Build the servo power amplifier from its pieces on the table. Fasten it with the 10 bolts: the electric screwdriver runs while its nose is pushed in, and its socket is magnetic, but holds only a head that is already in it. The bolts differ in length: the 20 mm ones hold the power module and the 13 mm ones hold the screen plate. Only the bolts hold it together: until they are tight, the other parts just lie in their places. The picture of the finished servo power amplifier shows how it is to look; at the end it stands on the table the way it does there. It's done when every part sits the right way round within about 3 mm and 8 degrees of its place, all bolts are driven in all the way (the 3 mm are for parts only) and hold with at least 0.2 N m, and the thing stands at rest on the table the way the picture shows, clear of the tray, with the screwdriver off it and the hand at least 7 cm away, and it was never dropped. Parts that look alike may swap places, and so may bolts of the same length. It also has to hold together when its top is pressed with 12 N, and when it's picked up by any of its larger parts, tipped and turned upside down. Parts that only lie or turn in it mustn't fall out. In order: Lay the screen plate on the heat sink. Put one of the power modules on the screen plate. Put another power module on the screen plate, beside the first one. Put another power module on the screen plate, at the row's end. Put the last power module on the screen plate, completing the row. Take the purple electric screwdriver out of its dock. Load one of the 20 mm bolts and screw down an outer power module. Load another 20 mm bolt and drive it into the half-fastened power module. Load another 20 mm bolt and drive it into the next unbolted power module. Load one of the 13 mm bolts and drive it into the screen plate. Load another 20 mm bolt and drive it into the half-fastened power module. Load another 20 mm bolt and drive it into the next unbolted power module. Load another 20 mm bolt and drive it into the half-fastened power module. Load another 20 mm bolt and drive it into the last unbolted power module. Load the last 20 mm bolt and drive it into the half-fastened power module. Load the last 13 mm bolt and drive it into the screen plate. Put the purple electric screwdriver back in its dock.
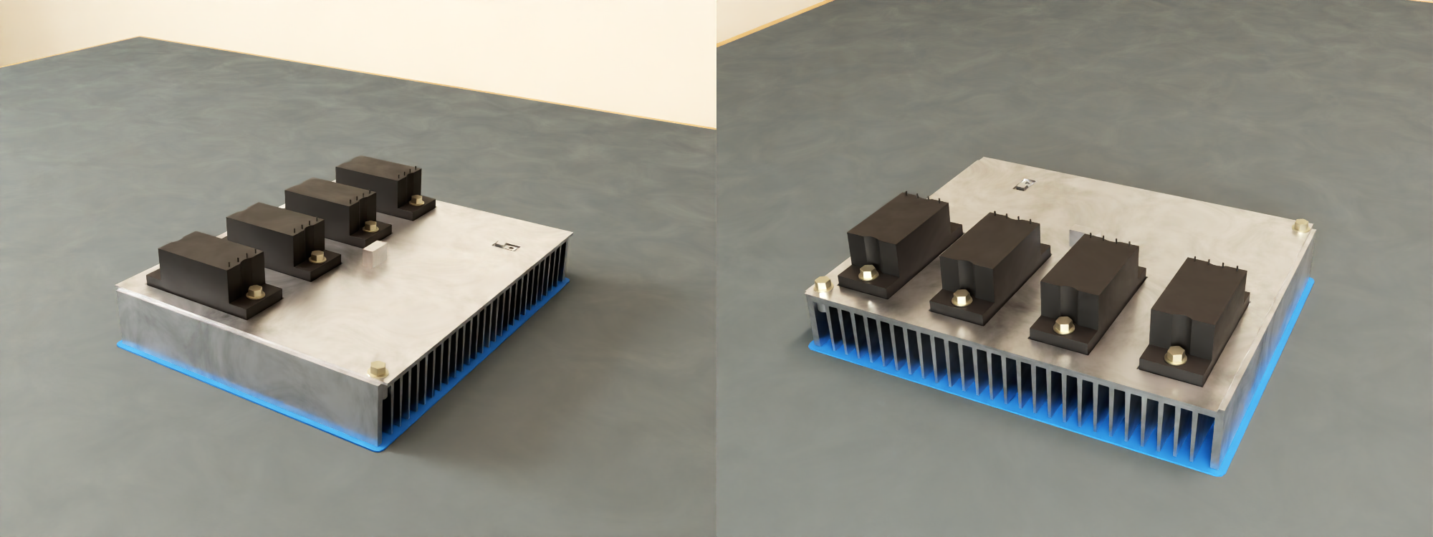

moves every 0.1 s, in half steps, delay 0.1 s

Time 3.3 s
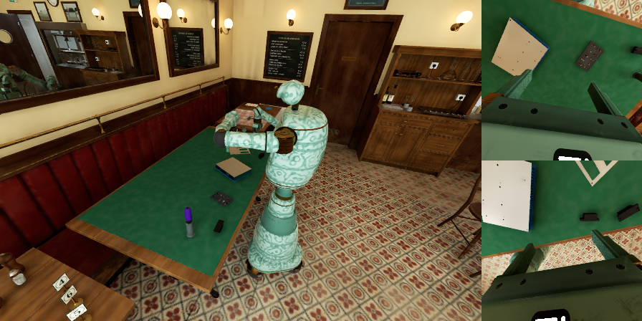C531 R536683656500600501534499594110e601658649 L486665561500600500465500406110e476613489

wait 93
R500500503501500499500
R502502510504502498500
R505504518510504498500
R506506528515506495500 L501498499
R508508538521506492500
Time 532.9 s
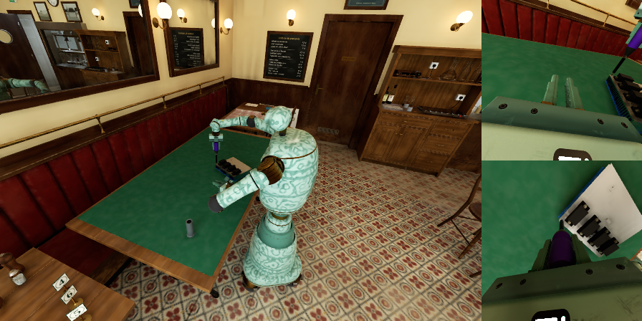C531 R452702623501600500599499515036e523634616 L457720534421515559560500580015e474682441

R501502501
R501504499
R501504499
R501506499
R501510499
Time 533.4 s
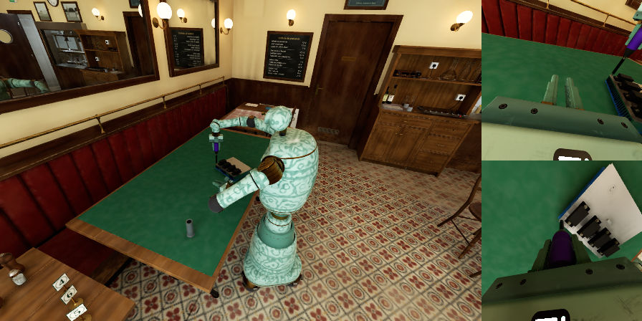C531 R452703624500600501599500515036e523635616 L457719534421515559560500580015e474682441

R501512499
R503512500
R503512500
R503506500
R501510499
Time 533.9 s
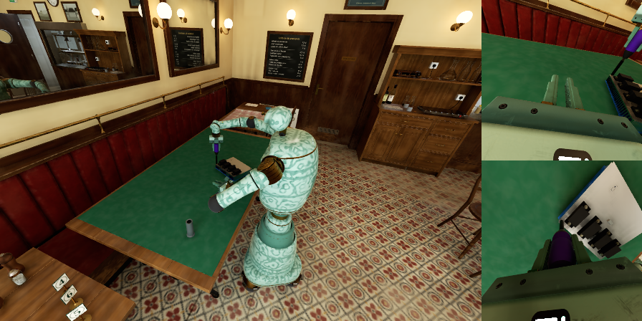C531 R452706624500600500599500515036e523636616 L457719534421515559560500580015e474682441

hold
hold
hold
R501508499500500500500
hold
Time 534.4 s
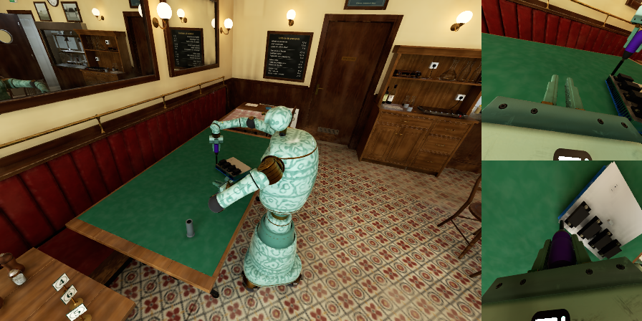C531 R452706623501600501599499515036e522637616 L457719534421515559560500580015e474682441

hold
hold
hold
hold
hold
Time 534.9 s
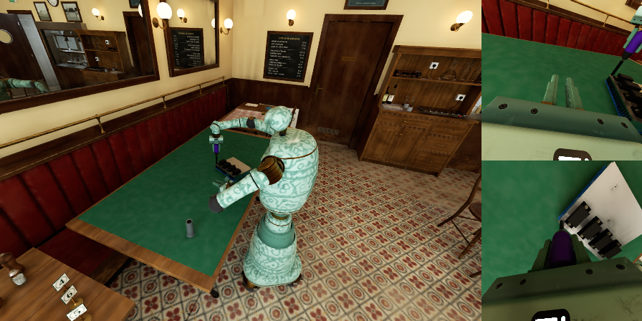C531 R452706623501600501599499515036e522637616 L457719534421515559560500580015e474682441

R501506499
R501508499
hold
hold
hold
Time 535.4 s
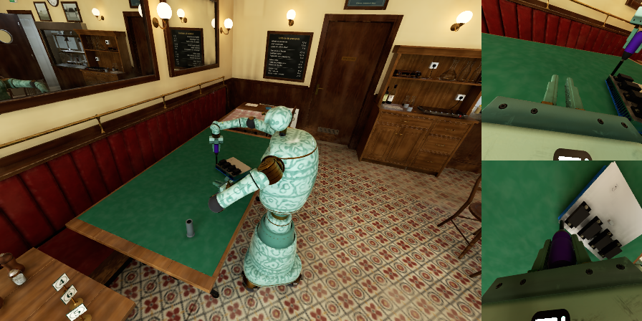C531 R452707623501600501599499515036e522637616 L458719534421515559560500580015e474682441

hold
hold
R501508501
hold
hold
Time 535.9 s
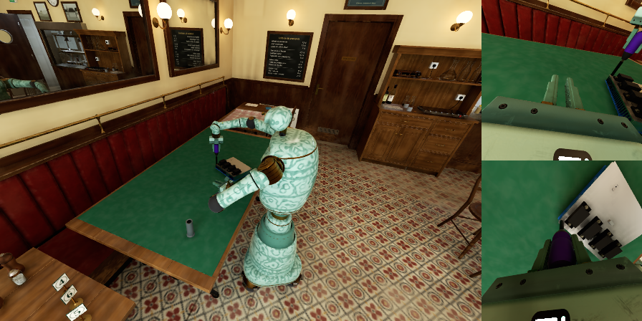C531 R452707623501600501599499516036e522637616 L457719534421515559560500580015e474682441

hold
hold
hold
hold
R500508500
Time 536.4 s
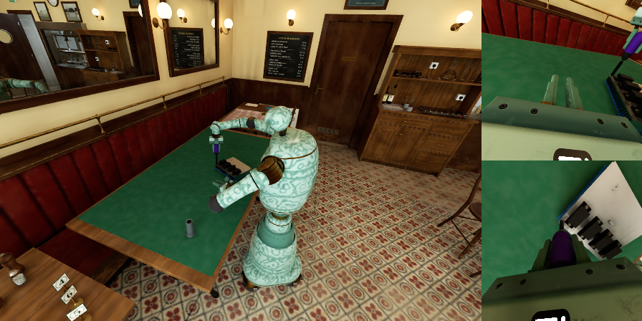C531 R452707623501600501599499516036e522637616 L457719534421515559560500580015e474682441

hold
hold
R501508499
hold
hold
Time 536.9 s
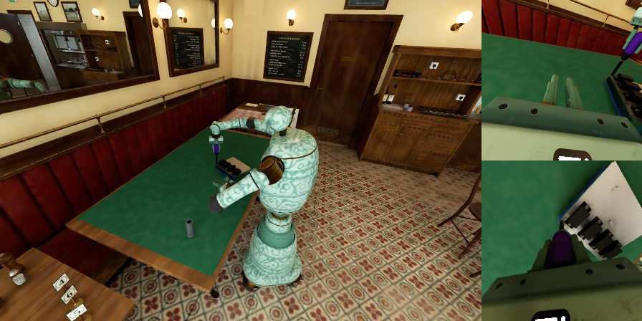C531 R452707623501600501599499516037e522637615 L458719534421515559560500580015e474682441

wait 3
R501508499
hold
R503508500
hold
hold
R501508499
hold
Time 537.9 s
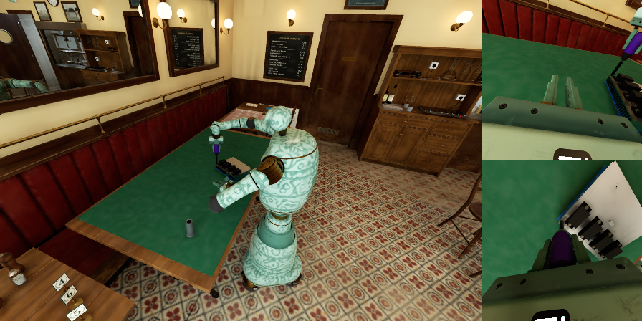C531 R452707623500600501599499515037e522637616 L458719534421515559560500580015e474682441

hold
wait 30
R503502500
R501496501
R500486500
R501474499
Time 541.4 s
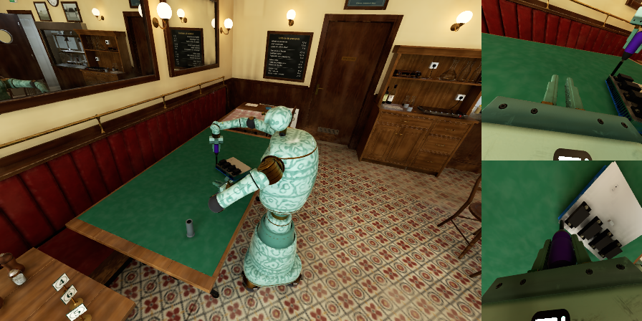C531 R452707623500600501599499515037e523637616 L457719534421515559560500580015e474682441

R500456500
R501448499
R500452500
R500458500
R500466500
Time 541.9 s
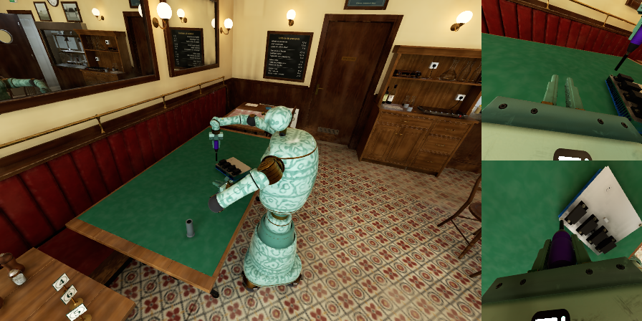C531 R452697624501600501599499515037e523631616 L457719534421515559560500580015e474682441

R503478500
R501488501
hold
hold
hold
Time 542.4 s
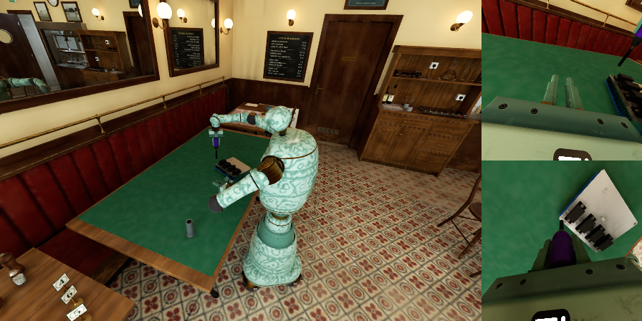C531 R452692624501600501599499515037e523629616 L457720534421515559560500580015e474682441

hold
B500500501
B500501508
B501502518
B502503529
B502504540
B502505550
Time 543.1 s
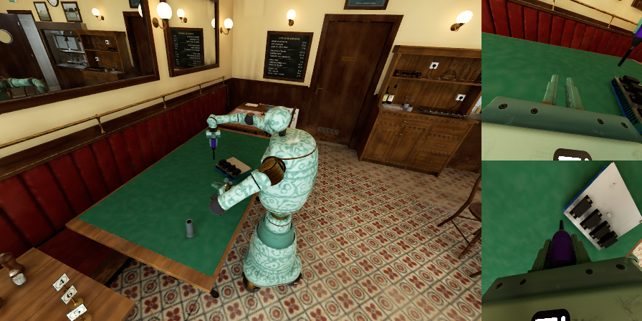C531 R445692617501600501598499521037e517629613 L455719527418515555555500583015e476682435

L501498499 B502506559
B503507565
B503508571
B503509575
R503496497 B503509577
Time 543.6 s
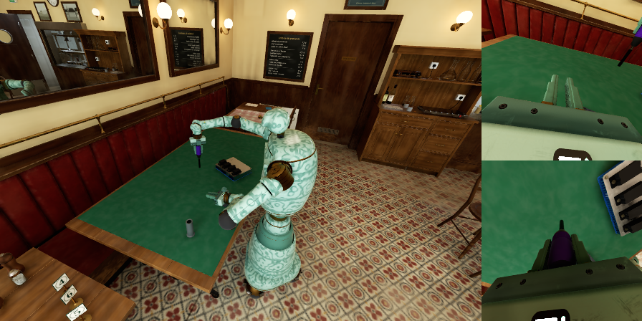C531 R419692581501600501591499542037e490629593 L450720496407515535535500594015e492682412

B503508578
B503508576
B503508573
B503507568
B503507562
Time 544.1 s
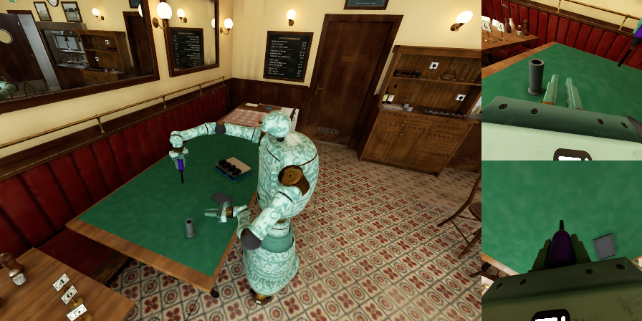C531 R400692529500600501575499567036e465629562 L454720457401515507507500600015e518682388

B503506554
B502505544
B501504535
B501502524
B501501512
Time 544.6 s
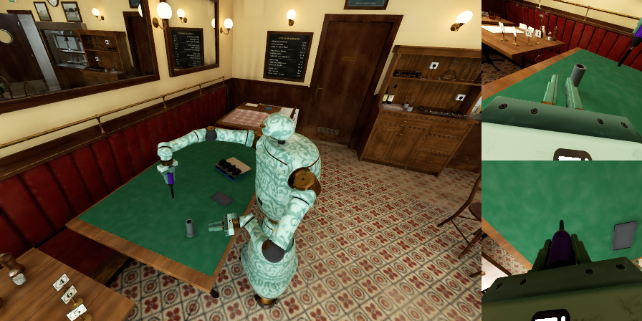C531 R396692493500600501560499580036e453629537 L463720432402515488488500599015e539682377

hold
hold
hold
hold
hold
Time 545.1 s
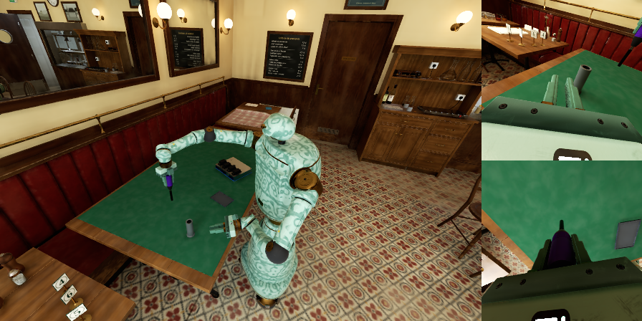C531 R396692489500600501559499581036e452629534 L464719430402515485485500599015e541682376

hold
hold
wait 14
R504486496500504500500
R510476490500510500500
R522462474500516500500
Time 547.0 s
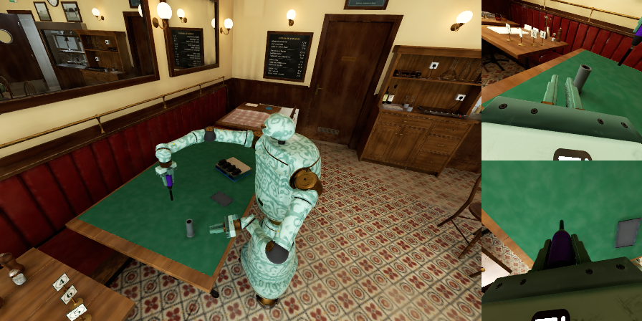C531 R397691488500600501561499580036e452629534 L464720430402515486485500599015e541682376

R534452458500524500500
R548448443500530500500
R557452433500534500500
R564464423500538500500
R567476417500538500500
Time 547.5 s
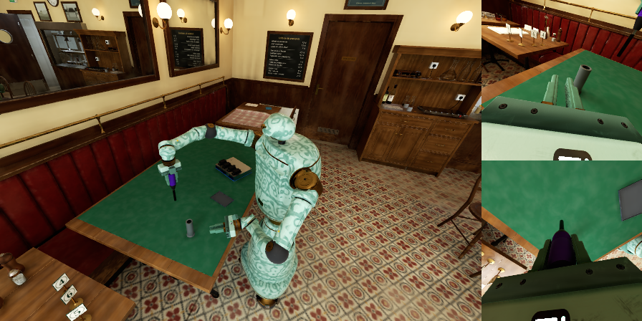C531 R408680474500600501580499561036e454621531 L464719430402515486485500599015e541682376

R570486417500536500500
R573492417499536499500
R570500423497536500500
R560508433499534501500
R545516446500528500500
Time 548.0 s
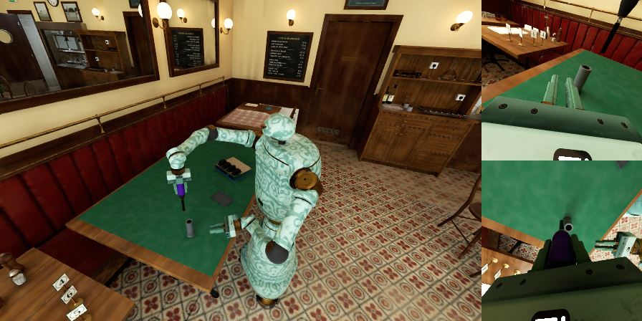C531 R427678452500600501596499530036e456619519 L464719430402515486485500599015e541682376

R531522461499520499500
R518520478499512499500
R508512491500506500500
R504506498
R501500501
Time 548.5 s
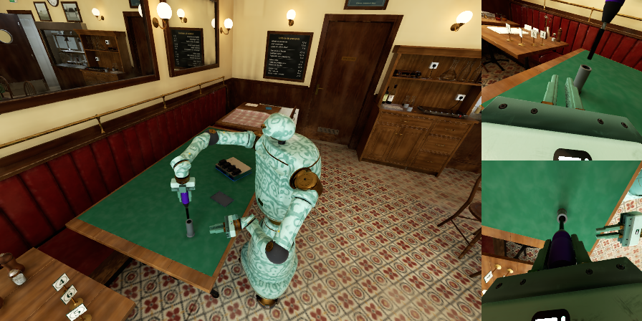C531 R433683444501600501599499516036e458623512 L464719430402515486485500599015e541682376

hold
hold
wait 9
R501498501
R504502501
R506512503
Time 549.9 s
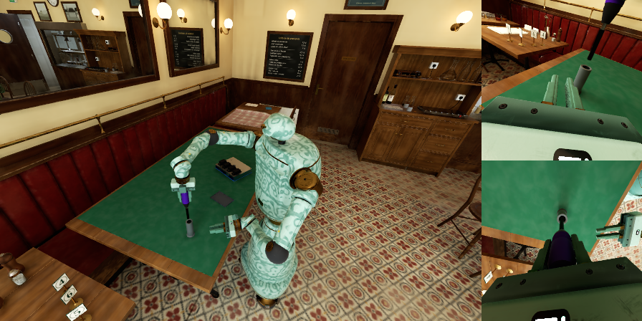C531 R433684444501600501599499516036e458623512 L464719430402515486485500599015e541682376

R503524503
R503536503
R503550503
R503560503
R502566504
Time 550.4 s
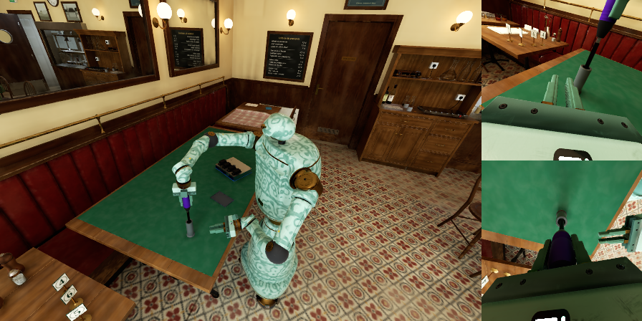C531 R433693445501600501599499516036e457628513 L464719430402515486485500599015e541682376

R502566504
R501560501
R503550500
R501538501
R500526503
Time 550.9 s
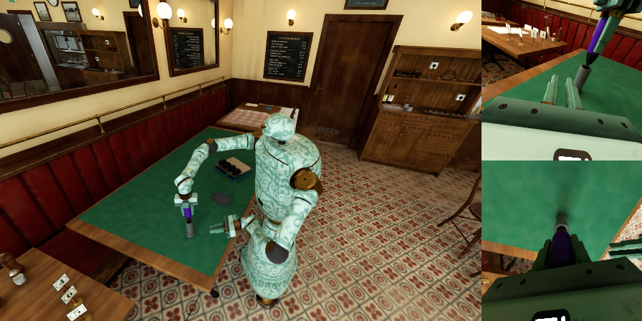C531 R433710445501600501599499516036e456638512 L464719430402515486485500599015e541682376

R500516500
R501510499
R500504500
R501500501
R501500501
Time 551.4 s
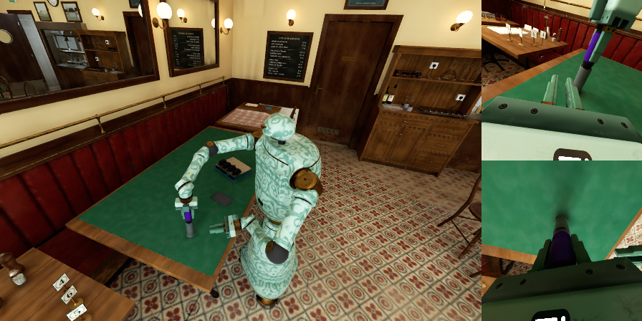C531 R433715445501600501599499516036e457641511 L464719430402515486485500599015e541682376

hold
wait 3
R501502501500500500523
hold
hold
hold
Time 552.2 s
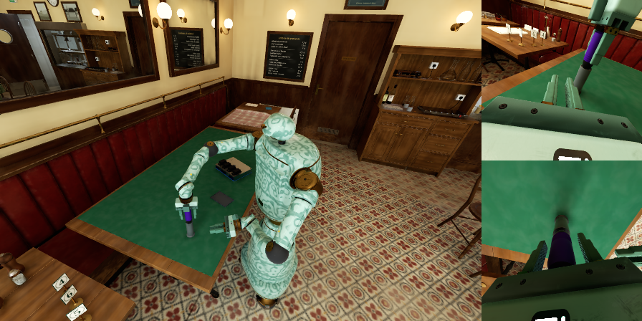C531 R433716445501600501599499516059e457642511 L464719430402515486485500599015e541682376

hold
R500494500
R500488500
R501474499
R501460499
R501446499
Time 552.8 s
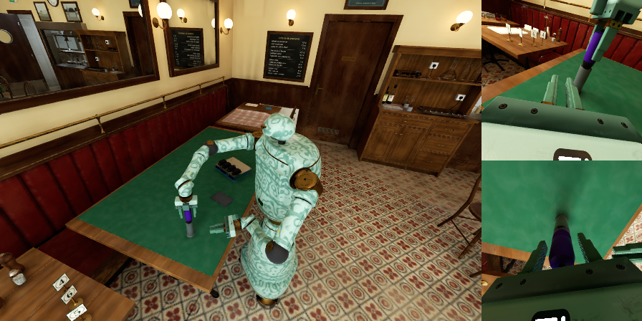C531 R433712445501600501599499516059e457640511 L464719430402515486485500599015e541682376

R503432500
R503428500
R501430501
R501446501
R500464500
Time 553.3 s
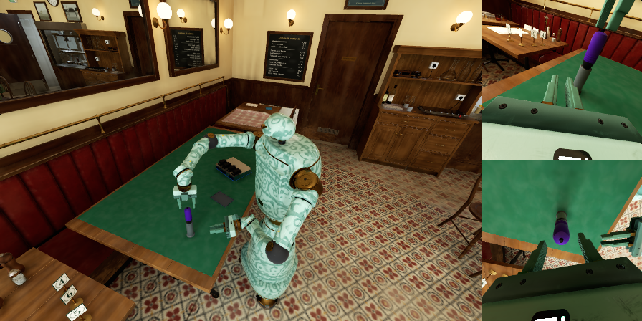C531 R433694445501600500599499516059e457630513 L464719430402515486485500599015e541682376

R499480499
hold
hold
hold
hold
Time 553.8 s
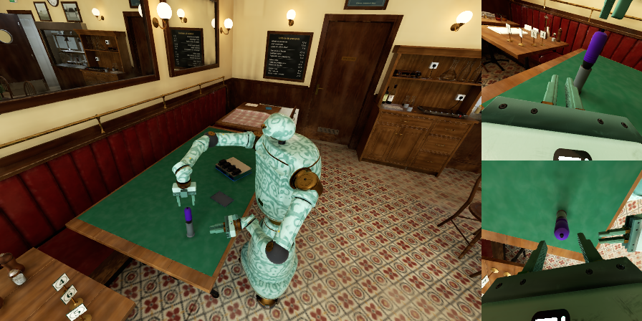C531 R433691445501600501599499516059e457627513 L464719430402515486485500599015e541682376

hold
hold
hold
hold
hold
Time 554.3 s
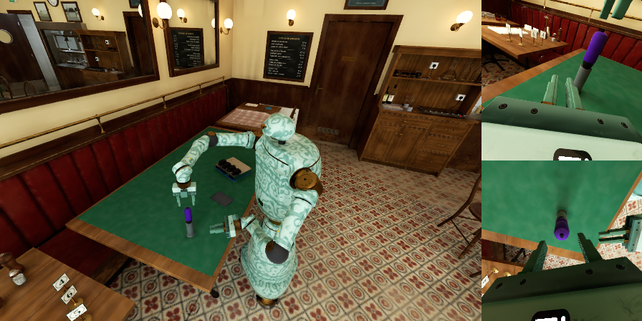C531 R433691445501600501599499516059e457627513 L464719430402515486485500599015e541682376

done
